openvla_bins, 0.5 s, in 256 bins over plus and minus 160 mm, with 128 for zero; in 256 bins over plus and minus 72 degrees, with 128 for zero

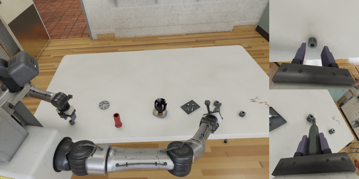R 493 148 1006, 59 -25 77, 70 -32 -64, 32. L -423 183 1074, 6 69 72, 97 14 -22, 47. Base. Camera 940, -6 -69 -72

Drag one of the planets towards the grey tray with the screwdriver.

103 113 145 128 128 128 27 128 128 128 128 128 128 126 128 128 128
